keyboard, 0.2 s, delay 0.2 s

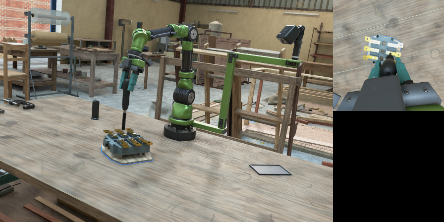R -143 251 1401, -16 96 -21, -80 0 60, 37. Camera 532, 2 23 97, 99 -10 0

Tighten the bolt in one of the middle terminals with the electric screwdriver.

> f2 x37
